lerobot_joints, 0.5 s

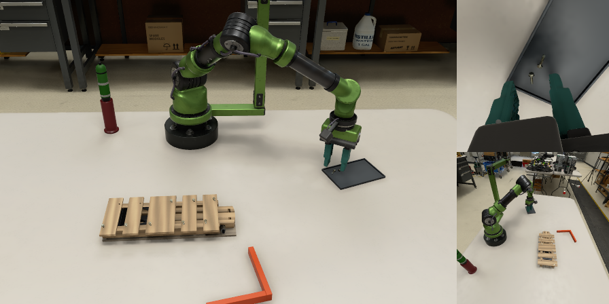R joints -28 50 50 93 -62 68 -76, 217 411 39, 0 1 -100, 51 86 1, 36. Camera 1177 86 723, -83 2 -56, 3 100 0
{"j1.pos": -28.2, "j2.pos": 49.6, "j3.pos": 49.7, "j4.pos": 93.3, "j5.pos": -61.7, "j6.pos": 67.8, "j7.pos": -76.0, "grip.pos": 38}

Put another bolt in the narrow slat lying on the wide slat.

{"j1.pos": -28.2, "j2.pos": 49.6, "j3.pos": 49.7, "j4.pos": 93.3, "j5.pos": -61.7, "j6.pos": 67.8, "j7.pos": -76.0, "grip.pos": 32}
